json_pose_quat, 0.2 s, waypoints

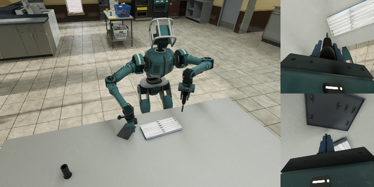R 508 -377 48, 1 17 -99, -96 28 4, 2. L 501 22 265, 0 0 -100, -50 -87 0, 35. Base. Camera 1366 -572 999, -79 23 -57, 28 96 0
{"right": {"position": [0.508, -0.377, 0.048], "rotation": [0.054, -0.597, 0.797, 0.066], "gripper": 0.002}, "left": {"position": [0.501, 0.022, 0.265], "rotation": [0.001, -0.966, 0.260, 0.001], "gripper": 0.035}, "base": [0.000, 0.000, 0.000]}

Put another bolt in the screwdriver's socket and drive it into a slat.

{"right": {"position": [0.506, -0.341, 0.052], "rotation": [0.120, -0.733, 0.662, 0.100], "gripper": 0.000}, "left": {"position": [0.500, 0.022, 0.266], "gripper": 0.000}}
